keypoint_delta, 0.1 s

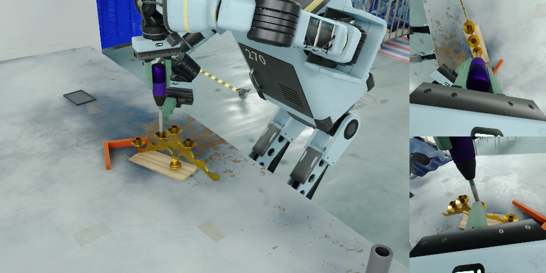R -107 545 1110, -24 34 -91, -97 0 26, 0. L -117 434 1077, 1 100 -2, -92 1 -40, 36. Base. Camera 1442, 0 48 88, 100 -1 0

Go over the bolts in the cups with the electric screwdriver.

R500500500504500498495500501 L500502500531499514466500485 B500500500
